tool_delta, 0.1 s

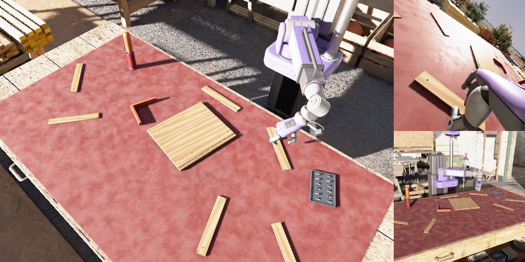R 363 1054 788, 3 100 0, -99 3 -15, 24, tips 17 18 107, 16 78 105, 7 36 87, -8 32 78, -18 32 70. Base. Camera 1092, 0 77 63, 100 0 0

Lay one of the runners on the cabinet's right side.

R498501525500500500499t500500500i500500500m500500500r500500499l500500501
